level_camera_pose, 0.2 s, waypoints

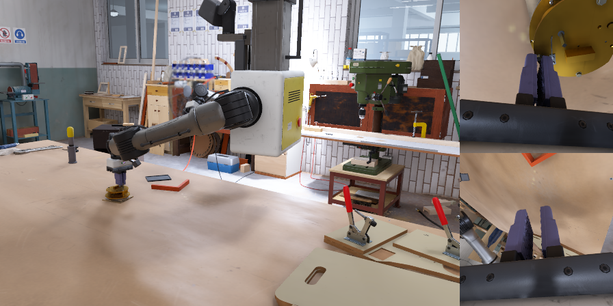R -178 292 1917, -17 80 -57, 62 54 57, 14. L -454 495 1624, 0 100 0, -68 0 -73, 5. Base. Camera 557, 0 22 98, 100 -1 0
R455573729483580443562554557014 L386624656500600500432500427005 B500500500

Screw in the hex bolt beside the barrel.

L387624657500600500416500446006
